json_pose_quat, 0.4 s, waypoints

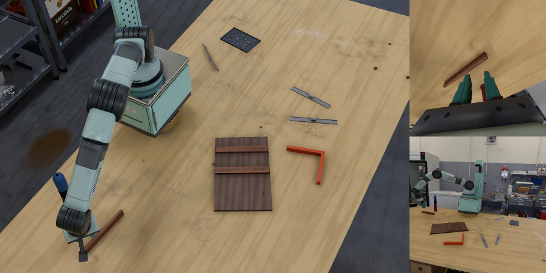R 132 -558 81, -27 19 -94, -58 -81 0, 30. Camera 917 -1001 1465, -37 53 -77, 86 51 -6
{"arm": {"position": [0.132, -0.558, 0.081], "rotation": [0.050, -0.938, 0.302, 0.160], "gripper": 0.030}}

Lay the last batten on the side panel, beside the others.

{"arm": {"position": [0.105, -0.572, 0.055], "rotation": [0.068, -0.905, 0.389, 0.161]}}
